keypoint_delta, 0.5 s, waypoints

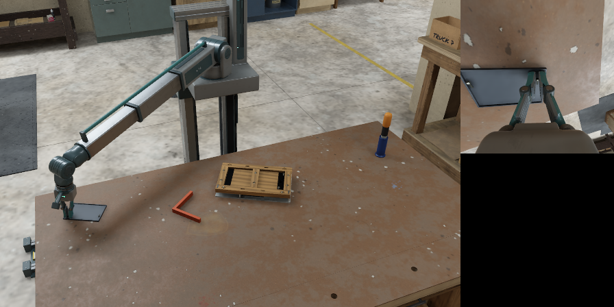R -667 1189 1336, -12 99 1, -99 -12 3, 6. Base. Camera 1209, -1 56 83, 100 2 0

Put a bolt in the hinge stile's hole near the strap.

R511500504494499501503500501 B500500500
